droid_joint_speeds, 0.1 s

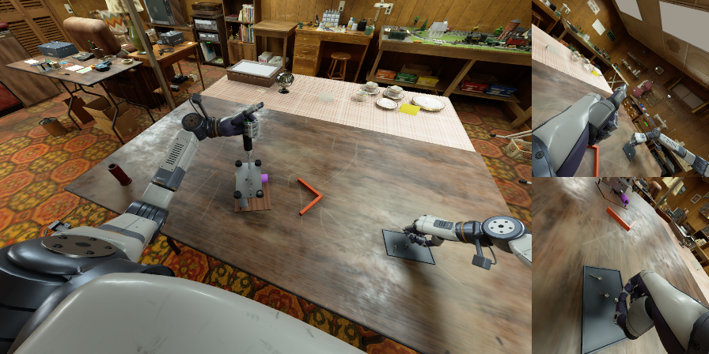R joints 54 59 -76 73 115 -51 -72, 547 -354 19, 0 0 -100, 40 92 0, 0, tips 18 41 105, 19 55 107, 6 45 63, -10 43 56, -22 42 51. L joints 26 34 -1 85 115 -72 19, 565 220 309, -26 -96 -5, -96 26 -5, 0, tips 65 -95 79, 22 -35 62, 5 -31 64, -11 -30 63, -28 -41 73. Torso joints 703. Base. Head 22 49. Camera 121 28 652, 60 24 -76, 37 -93 0

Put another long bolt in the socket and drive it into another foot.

[0.00, 0.00, 0.00, 0.00, 0.00, 0.00, 0.00, 1.00, 0.008, 0.013, -0.008, 0.002, -0.025, -0.014, 0.000, 0.000, 0.000, 0.000, 0.000, 0.000, 0.000, 0.000, 0.000, 0.00, 0.00, 0.00, 0.00, 0.00, 0.00, 0.00, 1.00, 0.000, 0.000, 0.000, 0.000, 0.000, 0.000, 0.000, 0.000, 0.000, 0.000, 0.000, 0.000, 0.000, 0.000, 0.000, 0.000, 0.000, 0.000, 0.00, 0.00, 0.00]
